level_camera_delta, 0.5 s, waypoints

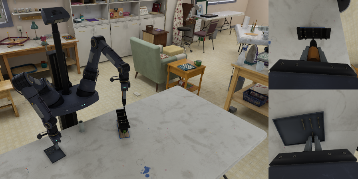R -543 1066 1031, 0 100 0, -64 0 77, 8. L -67 781 1271, 0 100 0, -10 0 99, 28. Base. Camera 1081, 1 50 87, 100 -1 0

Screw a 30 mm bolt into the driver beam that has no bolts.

R500500500500500500501 L500496499500500500472
